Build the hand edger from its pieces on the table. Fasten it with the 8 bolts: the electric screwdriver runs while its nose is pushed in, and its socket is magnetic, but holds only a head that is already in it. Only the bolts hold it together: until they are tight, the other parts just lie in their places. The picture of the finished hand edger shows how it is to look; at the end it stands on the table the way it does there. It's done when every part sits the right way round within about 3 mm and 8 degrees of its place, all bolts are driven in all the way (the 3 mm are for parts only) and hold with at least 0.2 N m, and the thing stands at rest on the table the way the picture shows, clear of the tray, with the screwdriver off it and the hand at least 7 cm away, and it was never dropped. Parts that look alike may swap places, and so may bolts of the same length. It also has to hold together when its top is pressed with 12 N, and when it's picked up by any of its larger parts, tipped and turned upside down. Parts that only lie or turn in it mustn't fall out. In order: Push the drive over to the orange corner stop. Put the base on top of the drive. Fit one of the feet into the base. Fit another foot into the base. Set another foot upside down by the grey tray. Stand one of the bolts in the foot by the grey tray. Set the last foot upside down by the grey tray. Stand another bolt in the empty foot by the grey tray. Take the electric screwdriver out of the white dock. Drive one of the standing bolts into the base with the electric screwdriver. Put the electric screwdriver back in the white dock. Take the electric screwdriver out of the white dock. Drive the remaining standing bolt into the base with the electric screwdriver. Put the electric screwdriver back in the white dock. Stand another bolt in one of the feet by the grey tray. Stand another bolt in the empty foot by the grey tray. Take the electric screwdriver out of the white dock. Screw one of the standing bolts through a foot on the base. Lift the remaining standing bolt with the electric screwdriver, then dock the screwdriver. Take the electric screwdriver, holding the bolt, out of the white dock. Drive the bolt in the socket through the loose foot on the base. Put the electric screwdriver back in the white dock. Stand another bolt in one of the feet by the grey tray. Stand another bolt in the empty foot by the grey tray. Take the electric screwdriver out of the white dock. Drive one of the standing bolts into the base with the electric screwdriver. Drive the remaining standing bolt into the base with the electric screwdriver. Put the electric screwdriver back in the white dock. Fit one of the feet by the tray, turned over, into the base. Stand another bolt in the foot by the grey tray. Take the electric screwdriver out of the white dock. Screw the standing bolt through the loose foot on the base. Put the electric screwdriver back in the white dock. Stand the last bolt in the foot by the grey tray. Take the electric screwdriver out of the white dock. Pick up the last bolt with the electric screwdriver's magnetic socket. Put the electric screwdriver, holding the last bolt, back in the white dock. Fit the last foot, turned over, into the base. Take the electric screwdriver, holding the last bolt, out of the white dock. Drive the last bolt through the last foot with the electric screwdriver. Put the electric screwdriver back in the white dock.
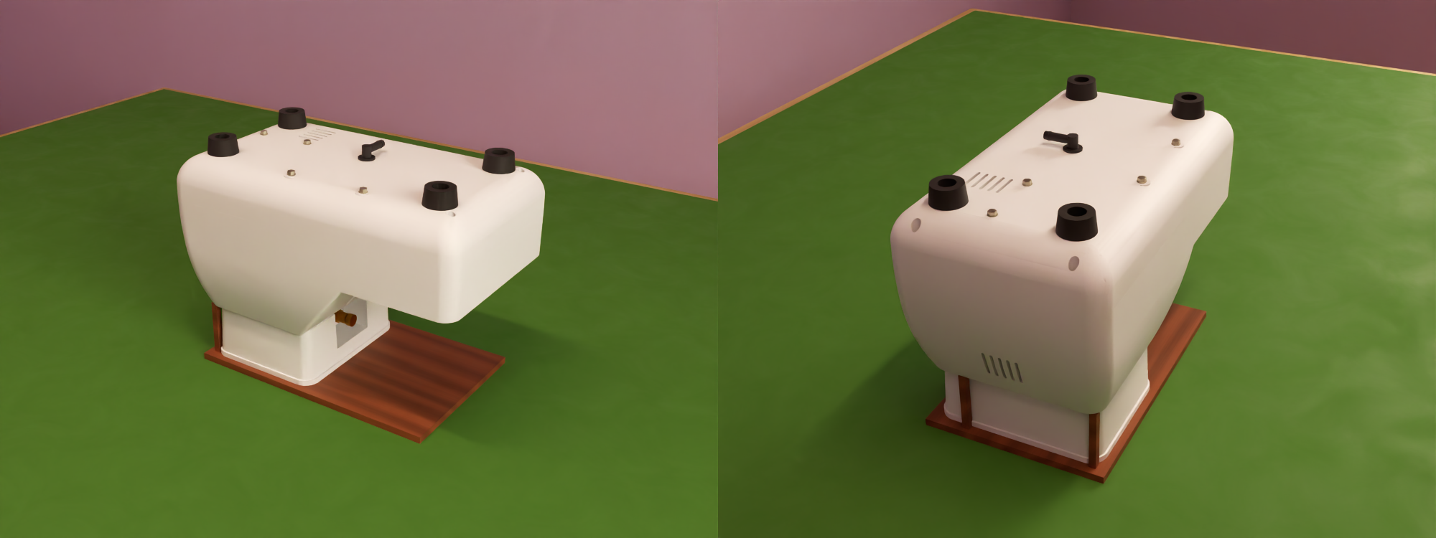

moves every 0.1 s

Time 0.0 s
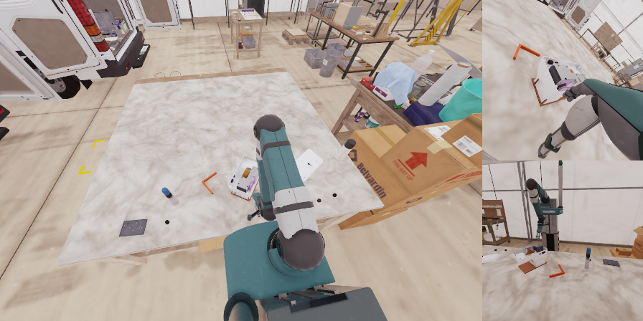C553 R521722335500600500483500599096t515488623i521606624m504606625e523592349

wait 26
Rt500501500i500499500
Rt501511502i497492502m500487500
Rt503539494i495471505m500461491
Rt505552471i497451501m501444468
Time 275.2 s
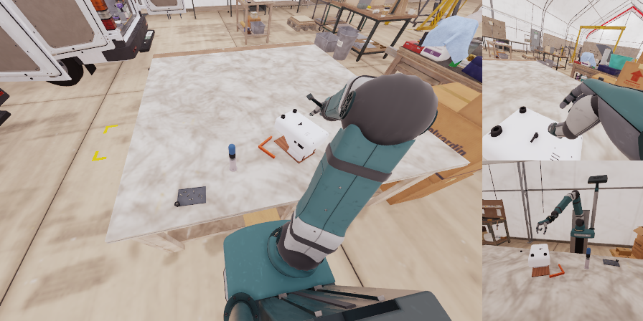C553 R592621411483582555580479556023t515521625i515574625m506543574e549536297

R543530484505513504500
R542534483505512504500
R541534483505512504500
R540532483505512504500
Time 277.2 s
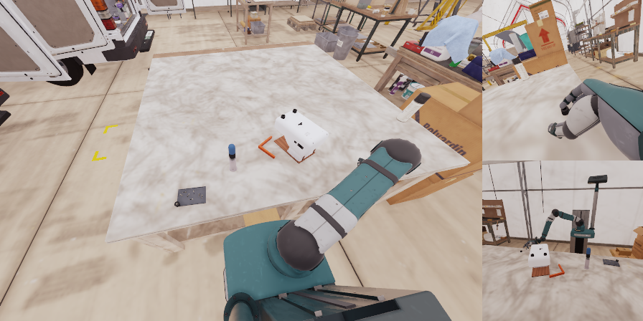C553 R674686379520551584598497479023t515521625i515574625m506543574e601585315

R532524484505507501500
R525518488504505501500
R515511493503503501500
R507504496
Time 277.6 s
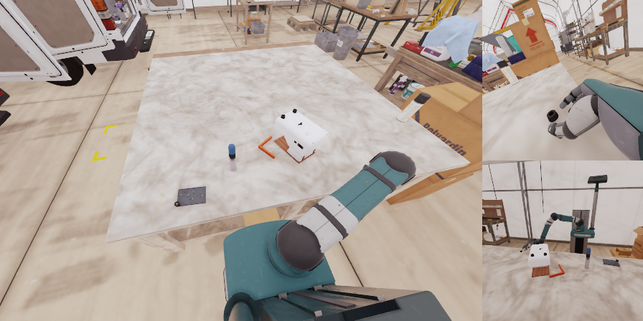C553 R685694375526546585596501471023t515521625i515574625m506543574e607596313

hold
hold
R500500499
R500500499500500500500
hold
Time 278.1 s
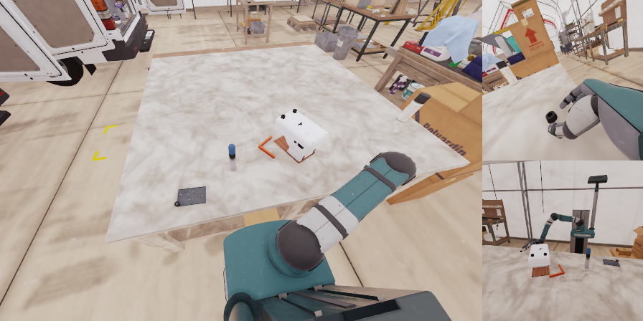C553 R685694374526546585596500471023t515521625i515574625m506543574e607597313

hold
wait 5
R502501502
R508503507
R510506511
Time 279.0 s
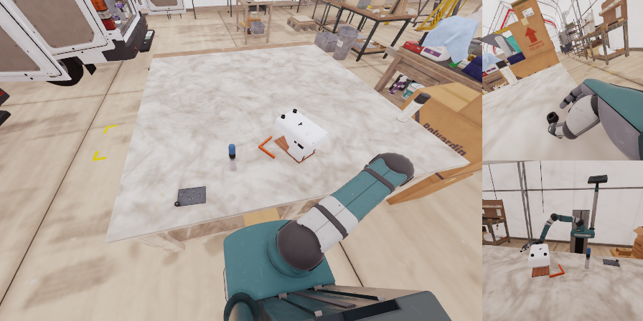C553 R687695376526545585596500471023t515521625i515574625m506543574e607598314

R509507512500499500500
R506507510
R503506508500499500500
R501504506
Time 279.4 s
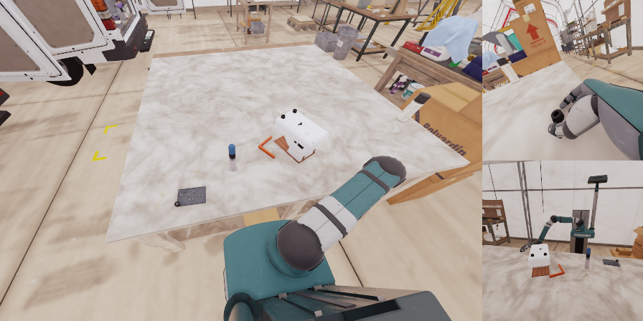C553 R689698381525546586596500472023t515521625i515574625m506543574e607604315

R501501503
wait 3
Rt500505500i500495500
hold
Rt499512500i500489500
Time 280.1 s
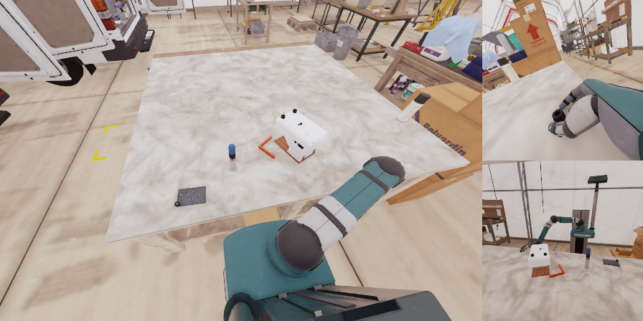C553 R690698381525545586596500472019t516524625i515571626m506543574e607604315

Rt499503499i500498499
Rt499506498i500494498m500500498
Rt500506498i501494498m500500497
Rm500500497
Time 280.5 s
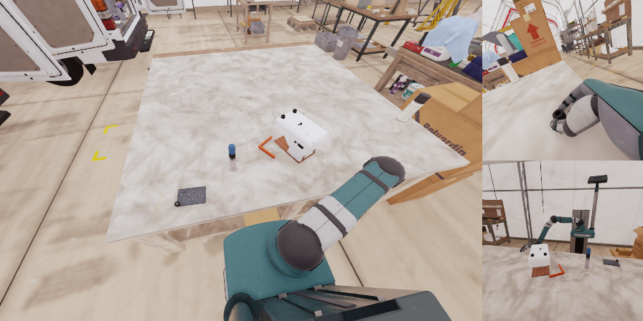C553 R690698381525546586596501472010t516529624i516565624m506544572e607604315

Ri500495500m500500497
Rm500500497
Rm500500497
Rm500500497
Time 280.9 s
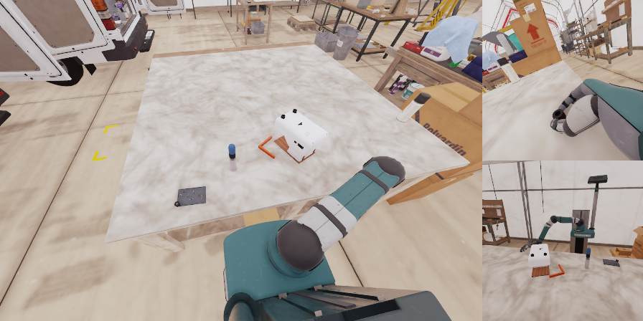C553 R690698381525545586596500472010t516529624i515565625m507544568e607604315

hold
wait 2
R500498500499500500500
R501493500498499500500
R502489501495498501500
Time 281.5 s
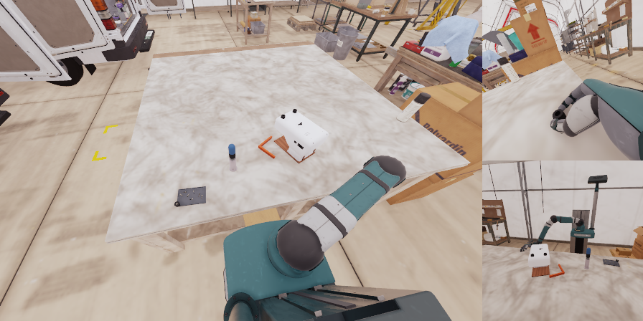C553 R690697381524547585596500473010t516529624i515565625m507544566e607603315

R503489502488496502500
R503490502483494503500
R502490502479492504500t500505499
R502491502477489503500
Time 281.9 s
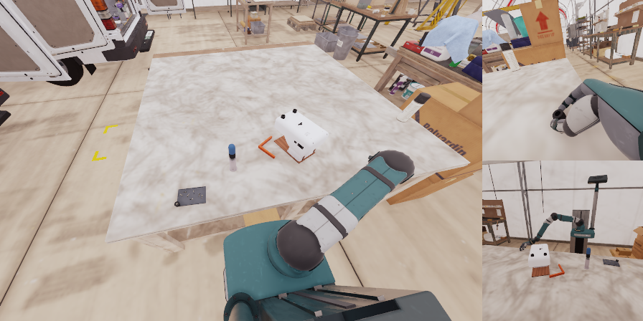C553 R691694381515566574598499481010t516529624i515565625m507544566e606595314

R502492503477487501500
R502494503478485500500
R501495503479484499500
R501496503480483499500
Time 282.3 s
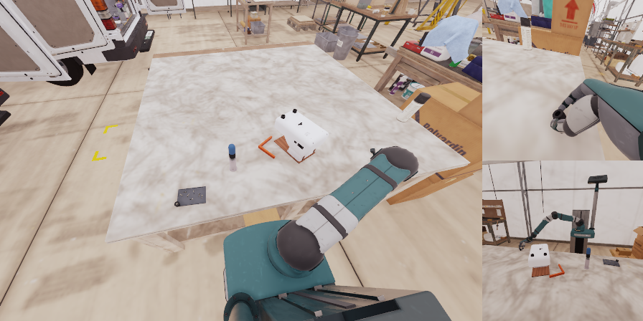C553 R691692382502587549600496503010t515529624i515565625m507544566e605592314

R501497504480483499500
R500498504481482498500
R500497504483481496500
R500498504485480494500
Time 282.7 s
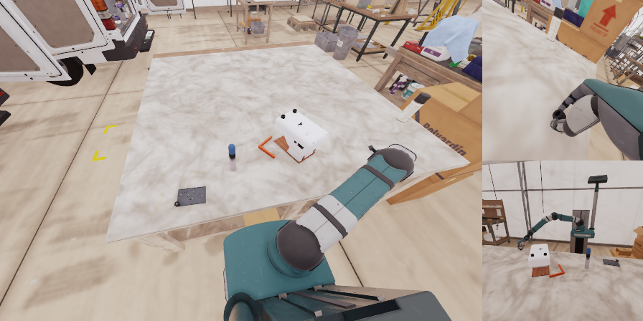C553 R691691382495597522595498531010t515529624i515565625m507544566e605595315

R500499503486480492500
R499499503487480491500
R498499503487479491500
R498500502487479490500
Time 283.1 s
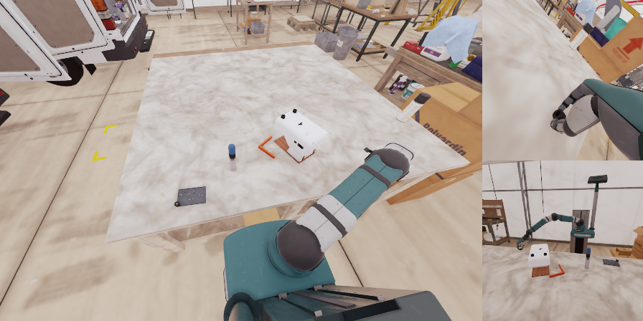C553 R691691383502600504583496556010t515529624i515565625m507544566e605597317

R498501502488479490500
R498500502488480490500
R497500502489480489500
R496501502490480487500t500504499
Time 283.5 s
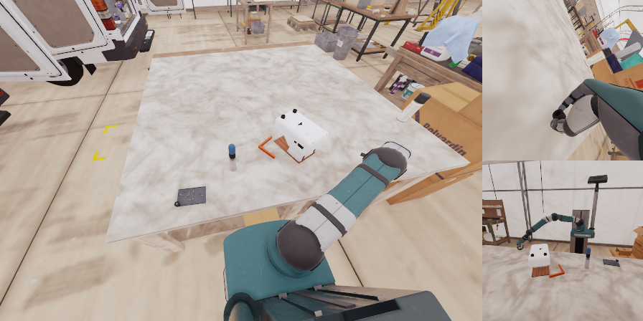C553 R691691383519597488561498579010t515529624i515565625m507544566e604597318

R496502501492481484500
R496502500493482483500
R496502500493483482500
R496503500493483481500
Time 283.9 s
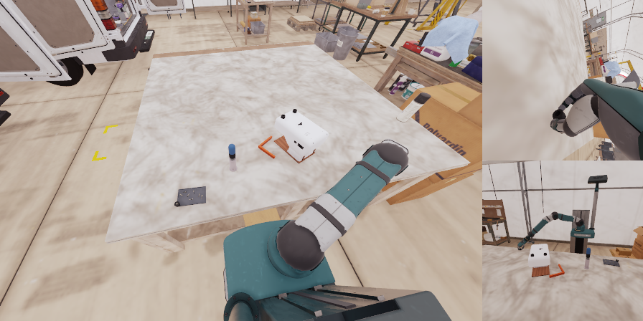C553 R690691383545588485536497593010t515529624i515565625m507544566e602593319

R496504500493484480500
R496506499494486480500
R497508499496488479500
R497509499497491481500
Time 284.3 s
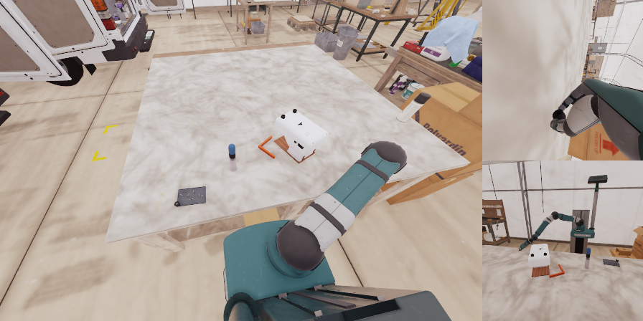C553 R690693383575565492511499599010t515529624i515565625m507544566e601593320

R497507499498494486500
R498505499499496491500
R500502500500498495500
hold
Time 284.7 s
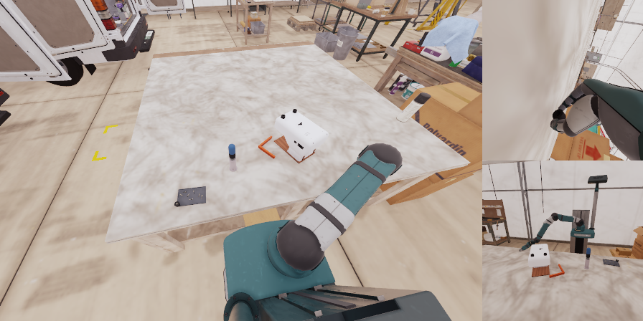C553 R689695383585553496504500600010t515529624i515565625m507544566e601596321

R500500500500500500500
hold
hold
R500502499
R500505499
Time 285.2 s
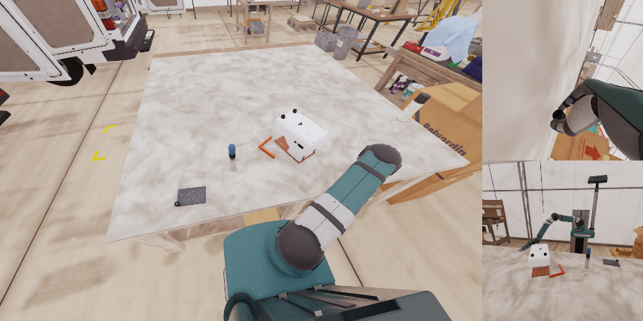C553 R689695383585553496504500600010t515529624i515565625m507544566e602596321

R500505499
R499504499
R498503499
R497502500
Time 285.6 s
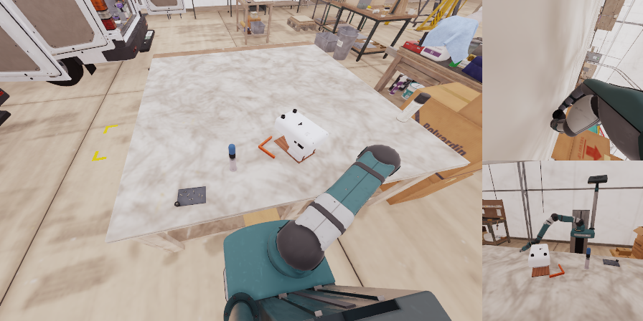C553 R689697383585553496504500600010t515529624i515565625m507544566e602597321

R497502500
R496502500
R496502500
R497502500t501505499i501494498
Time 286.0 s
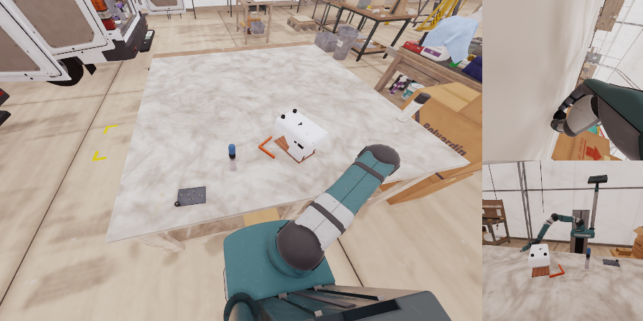C553 R687698383585553497504500600010t515529624i515565625m507544566e602597321

R498502500500500500500
hold
Ri501495499
hold
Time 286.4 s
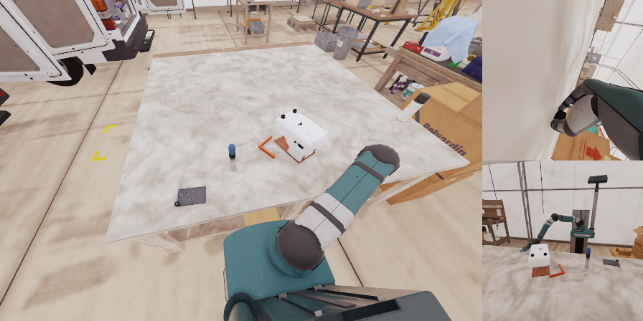C553 R687698383585553497504500600010t515529624i515564625m507544566e601597321

hold
Rt501503500i500498500
Rt500499500i500500499
Rt500498500i500502500
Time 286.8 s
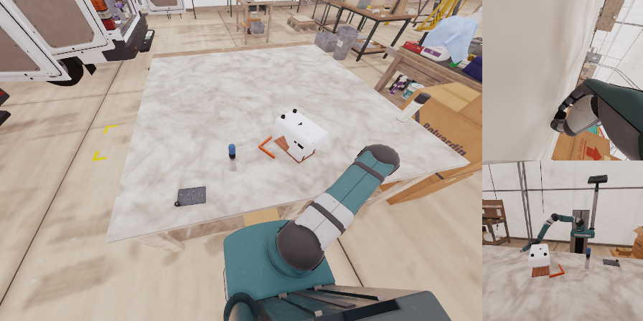C553 R687698383585553497504500600011t515528624i515565625m507544566e602597321

Rt500497500i500503500
hold
Rt500498500m500500501
Rt500498500i500501500m500500502
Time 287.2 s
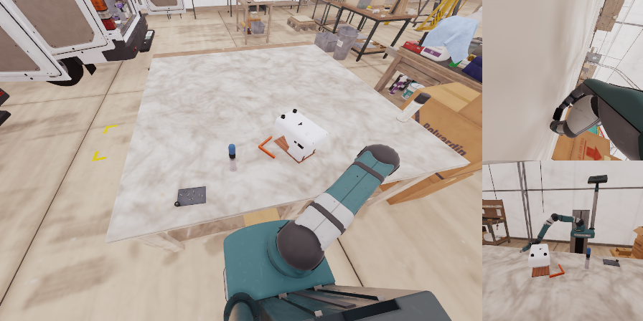C553 R687698383585553497504500600015t514526624i515568625m507544567e601597321

Ri500501500m500501504
Rt501495500i500505500m500501504
Rm500501503
Rm500500502
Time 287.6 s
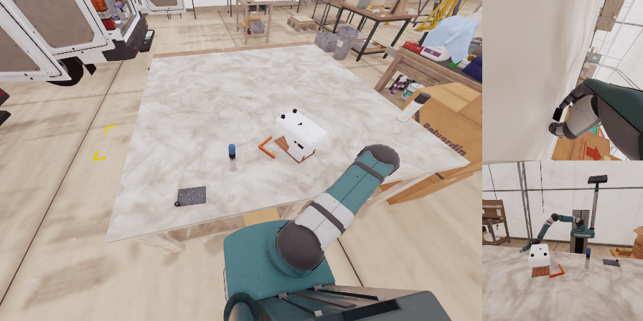C553 R687698383585553497504500600022t515521624i515573625m507545571e601597321

Rt500498500m500499503
R500496500
R500488500
R499483500
R500482500
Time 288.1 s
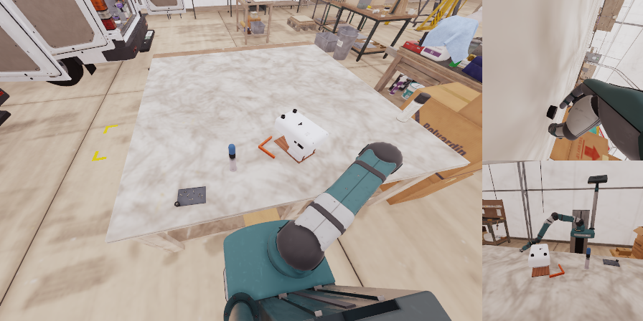C553 R687694383585553497504500600023t515520624i515573625m507543574e601594321

R500487500
hold
R500499500
hold
hold
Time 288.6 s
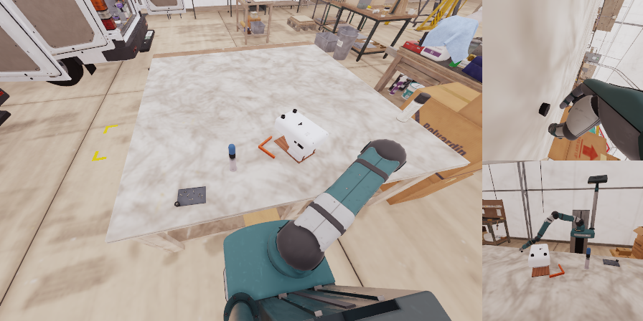C553 R687690383585553497504500600023t515520624i515573625m507543574e600591320

Ri500501500
Rt500496501i501506501m499500506
Rt500486502i503516502m498503523
Rt500477501i504526500m498526544
Rt501476499i505522499m500551544
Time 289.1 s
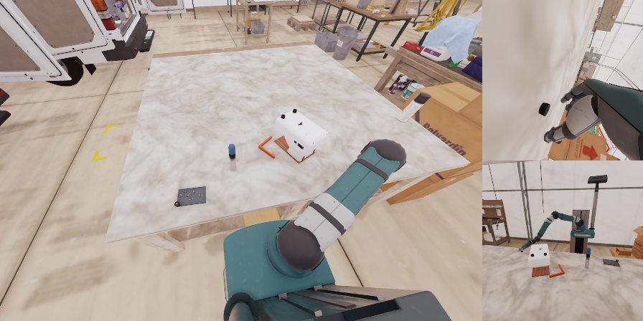C553 R687690383585553497504500600058t515502626i519595627m505556610e600591320

Rt500481497i505515498m501558526
Ri504507498m501533507
R500500500m501518499
hold
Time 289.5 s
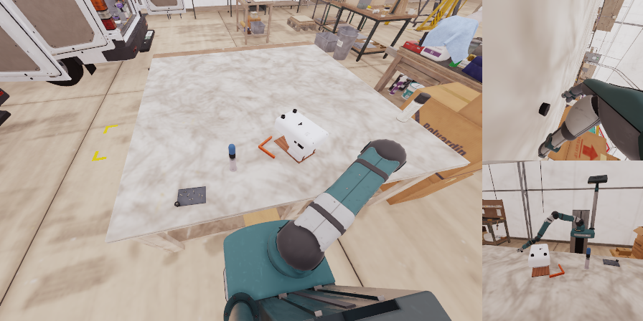C553 R687690383585553497504500600096t515488623i523602625m506603626e600591320

hold
Ri501502500m501500500
R500499500502502504500t500505501i501500500m500497500
R501499500504504508500t500510503i500497501m500494501
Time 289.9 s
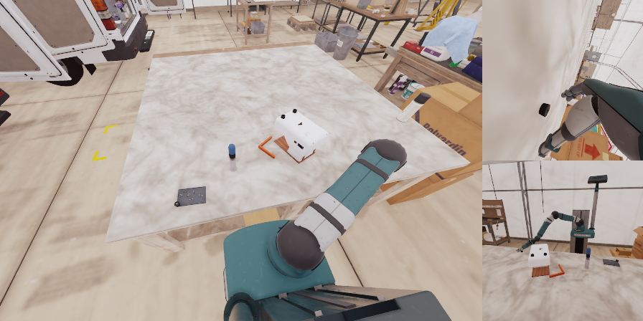C553 R687690383582556496506498600096t515491624i524602625m507604625e600591320

R502498500506507512500t500521504i499489502m500488500
R503498500507509515500t500520503i499488502m500488500
R503497500508511517500t501524502i500487501m500487500
R502498500509512518500t501517500i500491500m500491500
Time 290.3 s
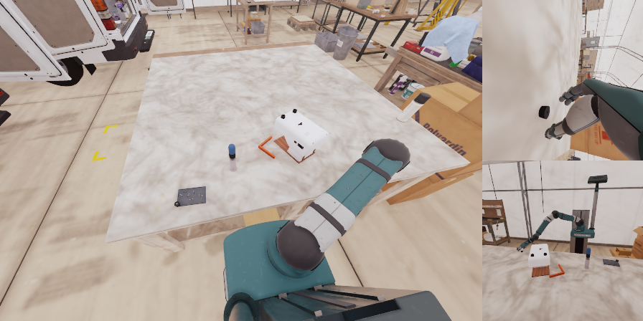C553 R687690383569572493519491598063t515512627i523590628m506591626e600589319

R502497500509513518500t501514498i500492499m500492499
R503497500508513517500i500495499m500495499
R503498500507513517500t501513494i500489498m500488498
R503499500507514517500t499487498i501500498m500498500
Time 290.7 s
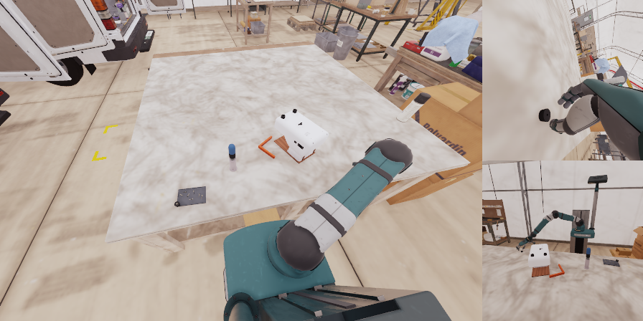C553 R688690382546588492541487590037t516529625i523579626m506581625e601589318

R503498500508515516500t499481500i501504499m500503501
R503498500507515516500t499485501i501503500m500502501
R503498499507515516500
R503499499507516515500t500504500i500495500m500495500
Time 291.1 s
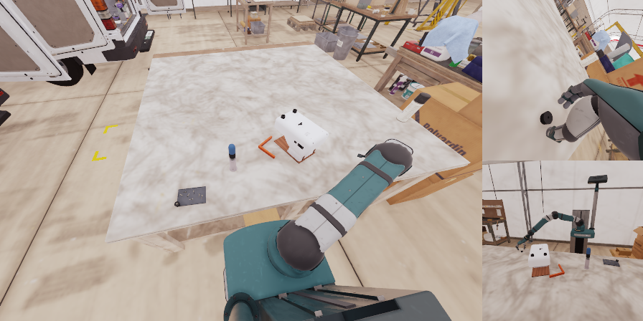C553 R688690382519598495566491575051t515514625i524580625m506580625e603591317

R503499498506516514500t500502500i500499500m500499500
R502499498505514512500t500508499i499497500m500497499
R501499499504511509500t501517497i499493499m500493498
R501499500502507506500t502527494i499487498m500488497
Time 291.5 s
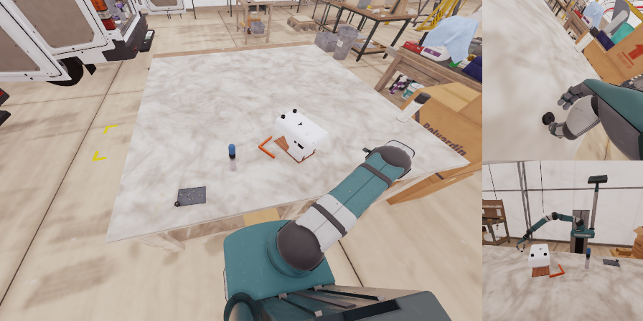C553 R688690382502600500580499560032t516527623i523574625m506574624e604594317

R501500500501504503500t502525493i499487497m500488497
Rt499488502i501503501m500503502
Rt498479505m500507503
hold
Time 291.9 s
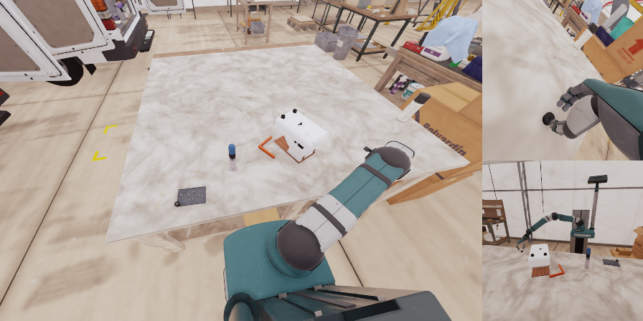C553 R688690382500600500581500558030t516527623i524572625m506572625e604595317

hold
hold
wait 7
R499502500
R497507501
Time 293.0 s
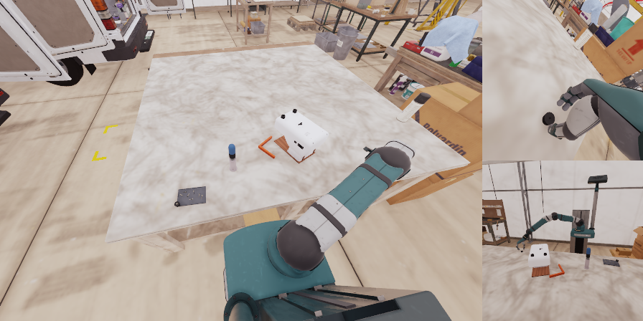C553 R688690382500600500581500559040t515519625i524574625m506574625e604595317

R496512501
R498514501500499500500
R499513501
R499511500500500500500
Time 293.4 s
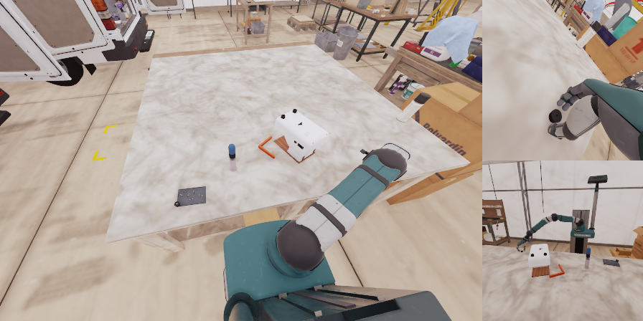C553 R687696382500600500581500559040t515519625i524574625m506574625e605598317

R500507500
hold
hold
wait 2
Rt500507500i500495500m500495500
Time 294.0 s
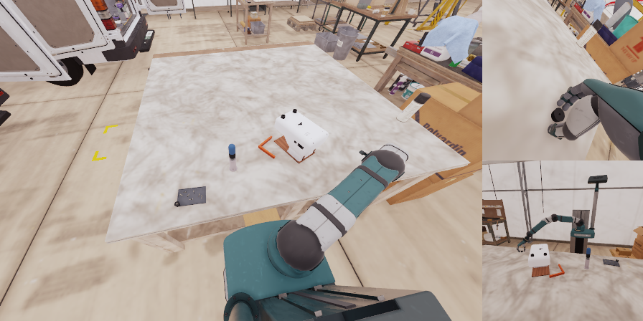C553 R687697382500600500581500559040t515519625i524574625m506574625e605600318

hold
Ri500495500m500495500
Rt500502500i500499500m500499500
Rt500506498i499497499m500498499
Rt501508498i499497499m500497499
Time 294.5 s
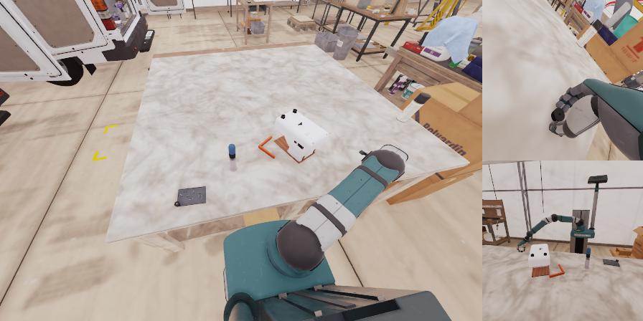C553 R687697382500600500581500559029t515525624i524568625m506569625e605600318

R500501500
hold
Rt500502500i500498500
Rm500499500
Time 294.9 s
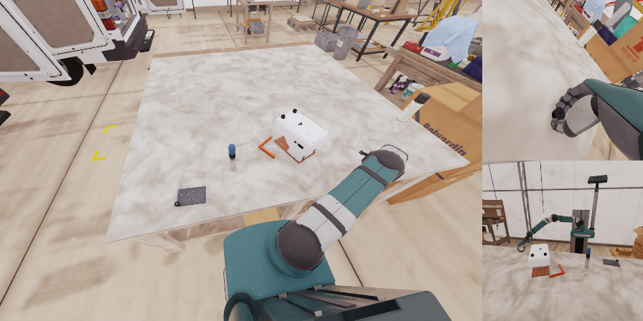C553 R687697382500600500581500559022t516530623i523567625m506567624e605600318

Rt500502500
Rt500503500i500497500m500498500
hold
hold
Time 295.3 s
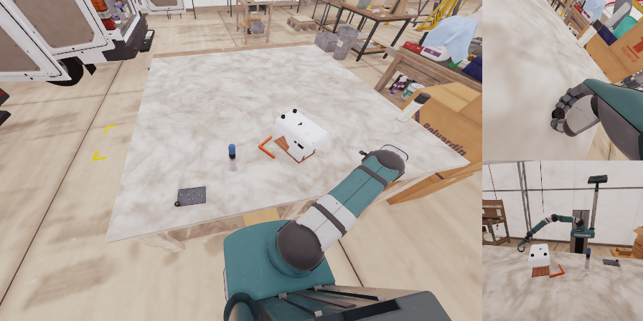C553 R687697382500600500581500559021t516530624i524566625m506566625e605600318

Rt500504499i500496499m500498499
Rt500505499
Rm500498500
hold
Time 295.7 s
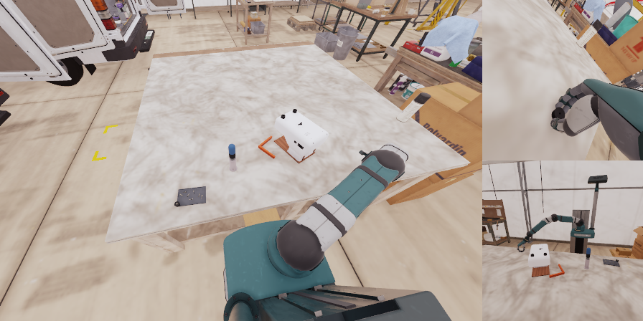C553 R687697382500600500581500559020t515531624i524565625m506565625e605600318

hold
Rm500498499
hold
hold
